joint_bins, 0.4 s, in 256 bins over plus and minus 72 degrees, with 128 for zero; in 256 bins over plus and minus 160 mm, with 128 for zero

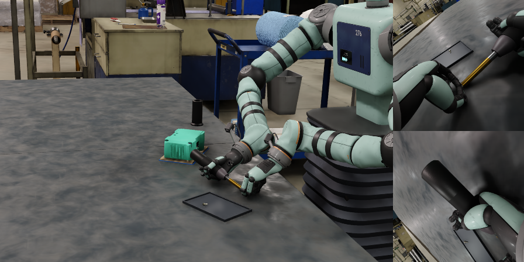R joints 61 16 -89 78 0 -64 -76, 550 71 48, 84 50 19, 28 -10 -96, 0, tips 14 55 94, 19 40 104, 4 33 103. L joints 31 42 -57 113 29 -94 134, 448 155 -4, 17 -22 -96, -87 -50 -4, 0, tips 16 -34 88, 16 -45 90, 5 -38 53. Torso joints 247. Base. Camera 944 1467 566, -25 -93 -27, -97 25 3

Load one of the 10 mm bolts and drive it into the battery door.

128 127 128 128 128 127 128 0 128 128 128 128 128 128 128 128 128 128 128 128 128 128 128 128 0 128 128 128 128 128 128 128 128 128 128 128 128 128
